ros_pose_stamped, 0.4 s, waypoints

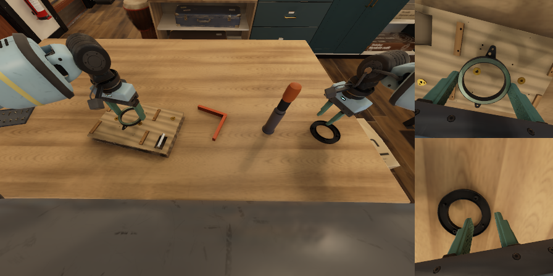R 557 -450 48, 0 0 -100, 93 36 0, 37. L 533 279 88, -1 0 -100, 23 97 0, 85. Base. Camera 198 0 486, 51 1 -86, 1 -100 0
right_pose: {position: {x: 0.5574, y: -0.4496, z: 0.0475}, orientation: {x: 0.565, y: 0.825, z: 0.000, w: 0.000}}
right_gripper: {position: 0.0375}
left_pose: {position: {x: 0.5331, y: 0.2786, z: 0.0876}, orientation: {x: -0.115, y: -0.993, z: 0.001, w: 0.003}}
left_gripper: {position: 0.0854}
base: {forward: 0.0000, left: 0.0000, turn_left: 0.000}

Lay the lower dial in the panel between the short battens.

right_pose: {position: {x: 0.5590, y: -0.4499, z: 0.0331}, orientation: {x: 0.566, y: 0.824, z: -0.002, w: 0.001}}
left_pose: {position: {x: 0.5317, y: 0.2635, z: 0.0651}, orientation: {x: -0.115, y: -0.993, z: 0.003, w: 0.002}}
left_gripper: {position: 0.0754}
base: {forward: 0.0000, left: 0.0002, turn_left: 0.000}
